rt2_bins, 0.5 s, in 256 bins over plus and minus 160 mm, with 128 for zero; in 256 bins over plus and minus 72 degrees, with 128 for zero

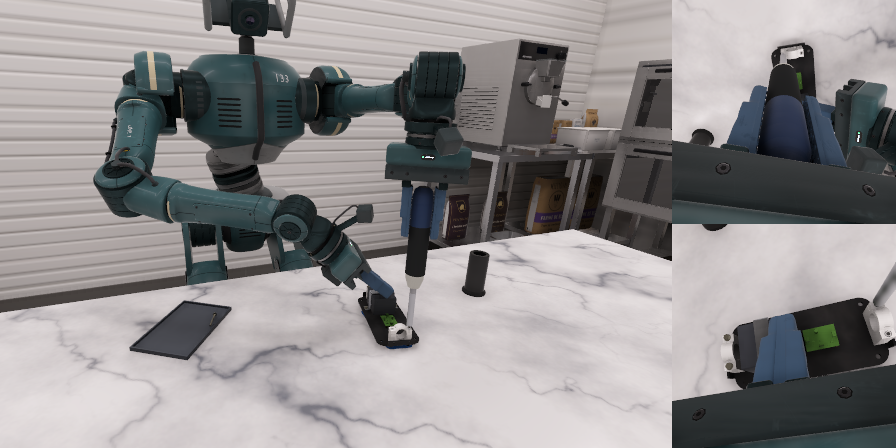R 534 127 58, 20 74 -64, 96 -26 0, 0. L 619 122 200, 2 -1 -100, -58 -81 0, 31. Base. Camera 1051 -213 373, -86 40 -31, 41 91 4

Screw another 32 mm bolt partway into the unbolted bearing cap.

0 128 128 128 128 128 128 255 128 128 132 128 128 128 254 128 128 128
